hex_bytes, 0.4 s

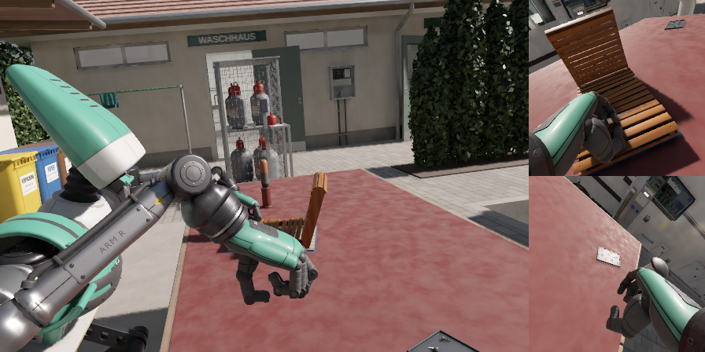R -5 288 454, 0 100 0, 99 0 13, 13, tips 17 28 106, 17 67 108, 6 43 74, -10 40 66, -21 39 59. L -96 444 1153, -4 93 -35, -99 2 16, 2, tips 18 -33 107, 19 -56 109, 6 -44 66, -10 -41 59, -21 -41 54. Base. Camera 481, -2 22 97, 100 9 0

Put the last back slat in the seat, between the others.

800800800800800800DD68008008008008008008008008008008008008008008007FC8018167FE7D9803FFF800800800800800800800800800800800800800800800800800800
